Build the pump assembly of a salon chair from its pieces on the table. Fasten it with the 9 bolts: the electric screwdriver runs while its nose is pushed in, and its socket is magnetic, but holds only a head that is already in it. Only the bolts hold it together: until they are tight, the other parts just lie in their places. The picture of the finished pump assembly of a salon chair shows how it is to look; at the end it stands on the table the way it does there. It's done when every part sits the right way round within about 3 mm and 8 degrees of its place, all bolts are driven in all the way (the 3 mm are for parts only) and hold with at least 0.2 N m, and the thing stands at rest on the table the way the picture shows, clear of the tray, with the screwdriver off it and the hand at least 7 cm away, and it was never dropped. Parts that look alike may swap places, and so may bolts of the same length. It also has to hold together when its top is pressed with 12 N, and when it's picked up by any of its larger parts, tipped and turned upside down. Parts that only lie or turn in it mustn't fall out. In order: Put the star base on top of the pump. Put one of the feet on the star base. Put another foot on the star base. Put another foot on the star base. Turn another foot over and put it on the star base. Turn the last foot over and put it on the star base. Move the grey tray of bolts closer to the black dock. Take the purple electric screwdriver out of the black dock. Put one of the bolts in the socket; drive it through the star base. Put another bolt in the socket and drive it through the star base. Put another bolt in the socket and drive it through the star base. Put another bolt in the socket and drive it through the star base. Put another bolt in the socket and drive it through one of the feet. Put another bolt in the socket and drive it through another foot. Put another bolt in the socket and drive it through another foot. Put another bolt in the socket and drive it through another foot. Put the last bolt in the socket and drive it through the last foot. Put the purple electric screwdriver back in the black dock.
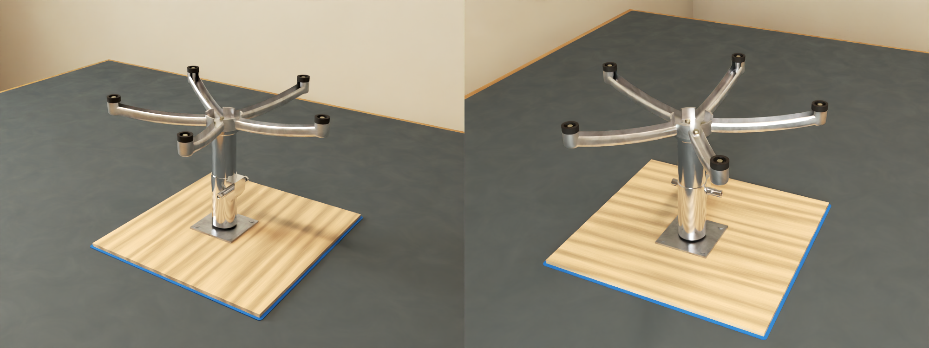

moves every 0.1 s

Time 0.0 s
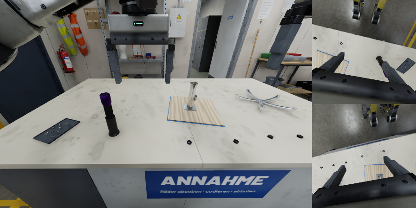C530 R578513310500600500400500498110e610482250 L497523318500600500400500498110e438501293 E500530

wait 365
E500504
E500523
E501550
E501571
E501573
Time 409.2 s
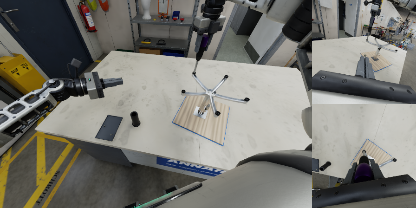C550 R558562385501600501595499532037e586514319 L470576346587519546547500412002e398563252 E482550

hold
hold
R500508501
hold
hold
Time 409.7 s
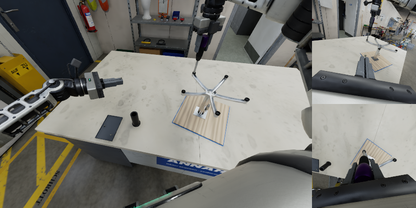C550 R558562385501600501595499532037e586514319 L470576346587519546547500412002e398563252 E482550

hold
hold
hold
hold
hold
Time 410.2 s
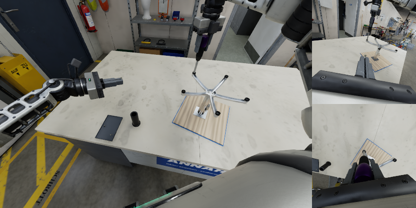C550 R558562385501600501595499532037e586514319 L470576346587519546547500412002e398563252 E482550

hold
hold
hold
R501508500
hold
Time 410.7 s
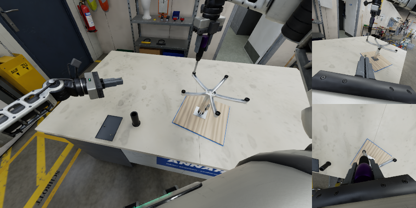C550 R558562385501600501595499532037e586514319 L470576346587519546547500412002e398563252 E482550

hold
hold
hold
hold
hold
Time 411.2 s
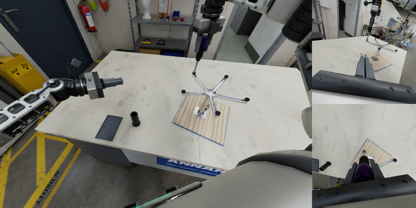C550 R558563385501600501595499532037e586514319 L470576346587519546547500412002e398563252 E482550

hold
hold
hold
hold
hold
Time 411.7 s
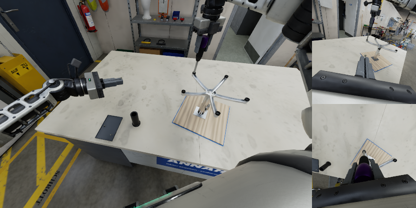C550 R558563385501600501595499532037e586514319 L470576346587519546547500412002e398563252 E482550

R500507500
hold
hold
hold
hold
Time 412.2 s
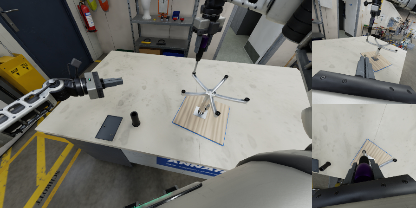C550 R558563385501600501595499532037e586514319 L470576346587519546547500412002e398563252 E482550

R501507500
hold
hold
hold
hold
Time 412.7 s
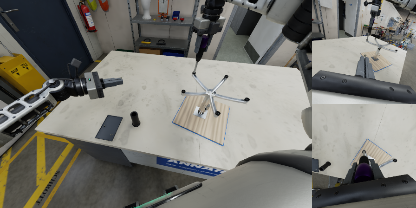C550 R558563385501600501595499532037e587514319 L470576346587519546547500412002e398563252 E482550

R500507500
hold
hold
hold
hold
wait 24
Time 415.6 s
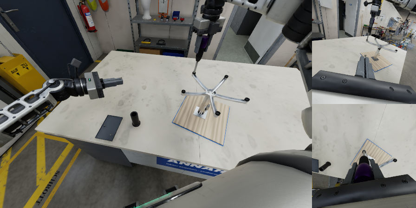C550 R558563385501600501595499532037e587514319 L470576346587519546547500412002e398563252 E482550

hold
hold
hold
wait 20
R501506500 L501501502
R501501500 L509501505
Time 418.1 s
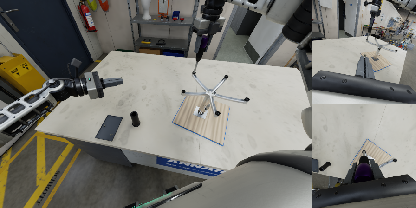C550 R558563385501600501595499532037e587514319 L470576346587519546547500412002e398563252 E482550

R500495500 L519500510
R500489500 L528500515
R499481500 L533500518
R493472497 L536500518
R484470493 L536499519
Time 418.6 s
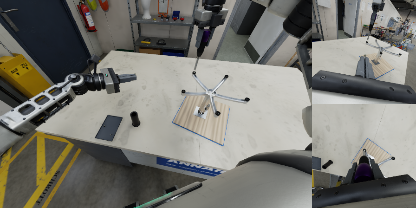C550 R557555384500600500595500532037e584511318 L485576354587519546547500412002e407564263 E482550

R472476488 L533500517
R462482484e492487499 L528500514
R457485481 L522500512
R456486481 L518500510
R457486481 L513500507
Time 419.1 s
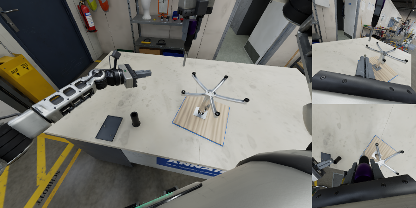C550 R537546375501600500595499532037e579506319 L500576362587519546547500412002e419563272 E482550

R457485481 L508500505
R457486482 L504500502
R457487483
R460487484
R464487485
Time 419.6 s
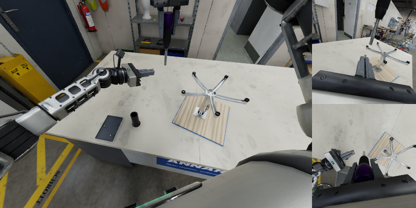C550 R514539365501600500595499532037e566501319 L503576363587519546547500412002e421563273 E482550

R469490487e479491497
R476495490
R486502495
R495506498
R500505500
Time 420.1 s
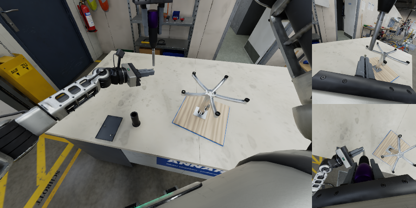C550 R503537361500600500595500532037e559499319 L502576363587519546547500412002e421563273 E482550

R501502500
hold
hold
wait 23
R499501502
R498504505
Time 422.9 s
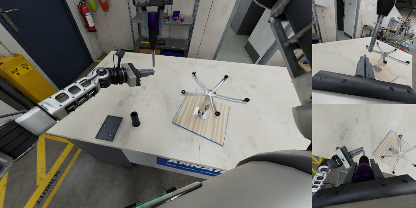C550 R503538361500600500595500532037e559499319 L502576363587519546547500412002e421563274 E482550

R497506505
R498505503 L500499500
R499504501
R500503500
R500502501500511500500
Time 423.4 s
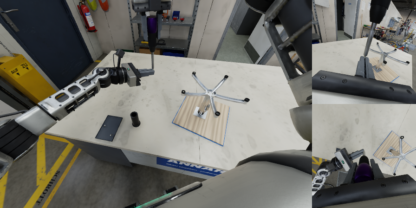C550 R502541363500600500595500532037e558501320 L502576363587519546547500412002e421563274 E482550

R500501501500529500500
R499500501501542500500
R499499499501548500500
R499499498501549501500
R501499498500547501500
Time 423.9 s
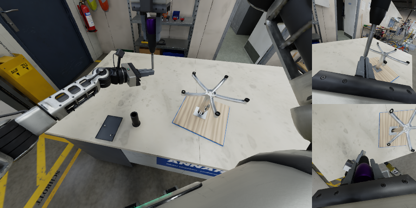C550 R502542363501600500591500458037e558500319 L502576363587519546547500412001e421563274 E482550

R502499499
R502499501500488500500
R501499502500461500500
R499499503500452500500
R498499501501451500500
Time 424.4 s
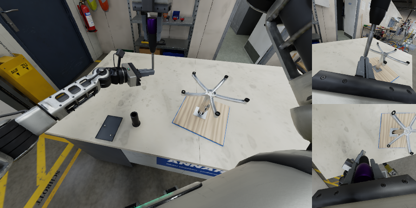C550 R502542363500600499598500481037e558501320 L503576363586519547547500412001e421563274 E482550

R497499499501450500500e499500500
R498499498501449500500
R500499498501450500500
R501500499500450500500
R501499500500450500500
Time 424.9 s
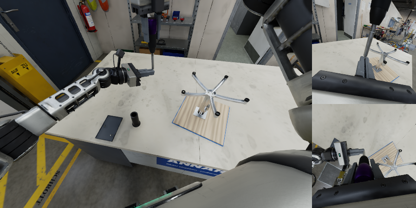C550 R502542363501600500572499569037e558502320 L502576363587519546547500412001e421563274 E482550

R500499501500452500500
R500499500500455500500
R500500500500479500500
R500500500500517501500
R500500500500542501500
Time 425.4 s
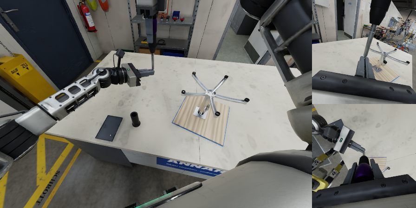C550 R502542363500600500536500593037e558504321 L502576363587519546547500412001e421563274 E482550

R500499500500549500500
R500499500500549500500e499494497
R500500500500548500500
R500500500501536500500
R500499500501517500500
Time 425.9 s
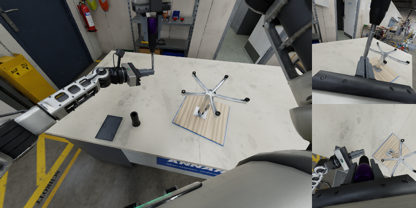C550 R502542363500600500594500535037e558501320 L502576363587519546547500412001e421563274 E482550

hold
R500500500500500500500
L500500499
hold
hold
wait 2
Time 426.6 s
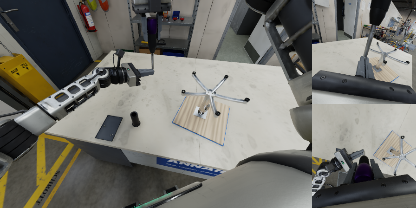C550 R502542363500600500595500531037e558501320 L502576363587519546547500412001e421563274 E482550

hold
hold
hold
hold
hold
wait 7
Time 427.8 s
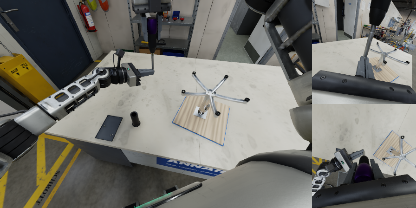C550 R502542363500600500595500531037e558501320 L502576363587519546547500412000e421563274 E482550

hold
L500500500500500500514
L500500500500500500509
L497501498
L487503493
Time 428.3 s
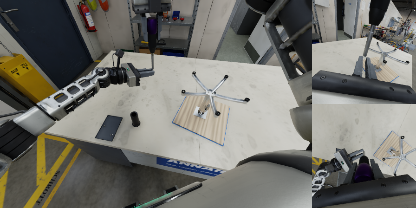C550 R502542363500600501595500531037e558501320 L501576362587519546547500412009e420563273 E482550

L476505488
L465502482
R503499500 L460501477496499500503
R514500502 L463506476484497500500
R527501504 L471513478473494499500e468472487
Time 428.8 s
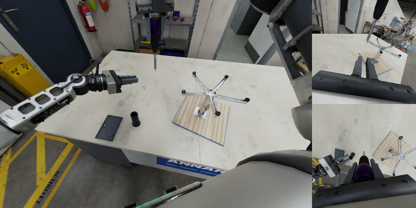C550 R506542364500600501595500531037e561501320 L483579351585526546551486415012e405561262 E482550

R540502506 L480518481466491499500
R547504506 L485522483464488500500
R550504506 L486522484465486501500
R550504507 L486522484465484501500
R550503507 L485522485466482501500
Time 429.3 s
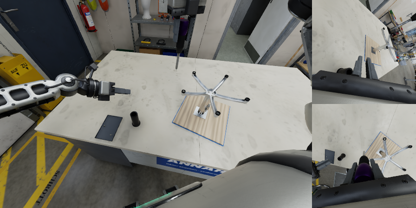C550 R532545367500600501595500531037e580504318 L474591342573555540568441457012e396542261 E482550

R550503506e530503490 L486522485467480501500
R549503506 L486522484468478502500
R549503506 L486522484470476503500
R550504506 L485521484471475504500
R550504507 L485521484472473505500
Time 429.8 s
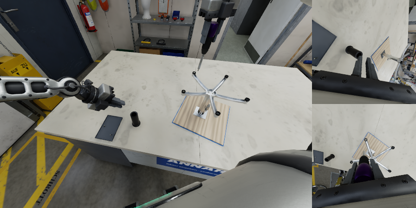C550 R560547371500600501595500531037e596508312 L466603333555578530574438527012e399523266 E482550

R549503507 L485521484474472506500
R549503507 L485521483476471506500e518480512
R549503506 L484520484477469507500e513491509
R548503506 L484520483479468508500e512496509
R544503506 L485520484481468510500e511500509
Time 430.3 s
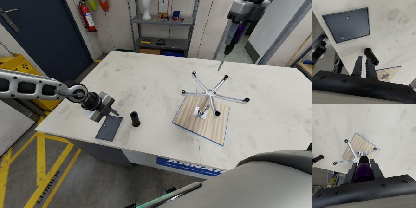C550 R587550375500600500595500531037e604511307 L457615324529594517546471584012e408514273 E482550

R540503505 L485520483483467510500e509506508
R533503504 L485519484485466511500e506511506
R525504503 L484520484487467512500e503517505
R513506502 L486522486490470511500e502521505
R504508501 L489525488493475509500e502524505
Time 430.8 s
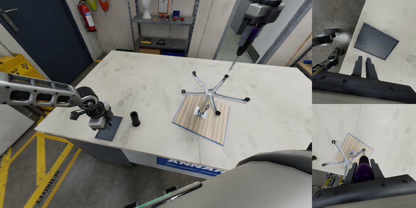C550 R600553377500600500595500531037e605513307 L449626316504600502493498600012e410521276 E482550

R500505500 L493527493496485506500e501527503
L498526498e500527501
Re499499500 L500521500
L500512500e499514498
Re501497500 L500506500
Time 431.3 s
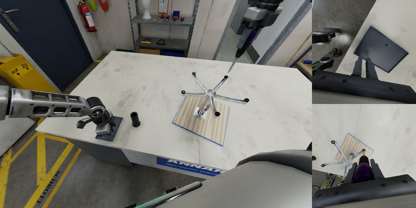C550 R600555377500600501595500531037e606514306 L448638314500600500484500599012e411535277 E482550

hold
R500500500 L500500500
hold
hold
hold
hold
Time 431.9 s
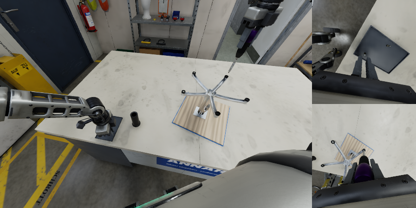C550 R600554377500600500595500531037e606513306 L448637314500600500484500599012e410534276 E482550

hold
hold
hold
hold
hold
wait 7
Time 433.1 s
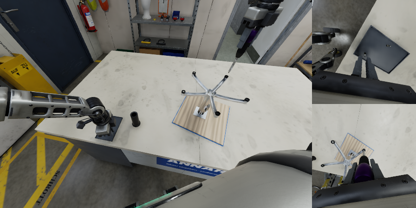C550 R600554377500600500595500531037e606513306 L448637314500600500484500599012e410534276 E482550

hold
hold
hold
hold
hold
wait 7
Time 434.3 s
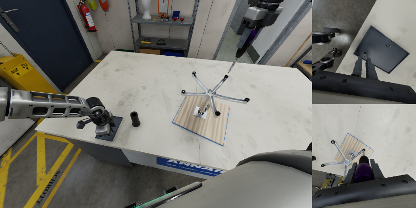C550 R600554377500600500595500531037e606513306 L448637314500600500484500599012e410534276 E482550

hold
hold
hold
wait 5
R500502499 L497502500500499500500
R499506499 L493506499e494509495
